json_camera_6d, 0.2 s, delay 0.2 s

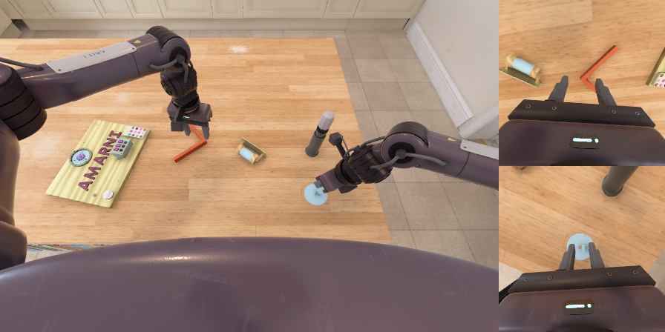R 220 47 670, -16 25 96, 88 -41 25, 26. L -165 -104 709, 0 47 88, -98 -18 10, 52. Base. Head 0 62. Camera 690, 0 -47 -88
{"right": {"position": [0.220, 0.047, 0.670], "rotation": [-0.455, -0.878, 0.150, 0.876, -0.411, 0.252], "gripper": 0.026}, "left": {"position": [-0.165, -0.104, 0.709], "rotation": [-0.208, 0.865, -0.456, -0.978, -0.185, 0.095], "gripper": 0.052}, "base": [0.000, 0.000, 0.000], "head": [-0.001, 1.082]}

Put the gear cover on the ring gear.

{"right": {"position": [0.225, 0.052, 0.674], "rotation": [-0.434, -0.884, 0.173, 0.893, -0.398, 0.208], "gripper": 0.029}, "left": {"position": [-0.165, -0.104, 0.709], "rotation": [-0.208, 0.865, -0.456, -0.978, -0.185, 0.096], "gripper": 0.052}, "base": [0.000, 0.000, 0.000], "head": [0.000, 1.080]}
